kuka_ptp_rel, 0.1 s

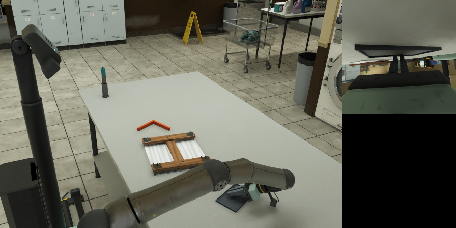R joints 1 72 8 47 32 104 43, 607 159 19, -62 58 -53, -68 -73 0, 6. Torso joints 404. Base. Camera -45 -717 919, 35 82 -45, 92 -40 0

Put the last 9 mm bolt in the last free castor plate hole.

PTP_REL {A1 -0.07, A2 -1.25, A3 -0.17, A4 0.86, A5 -0.08, A6 -0.38, A7 0.37}
GRIP(0.0)
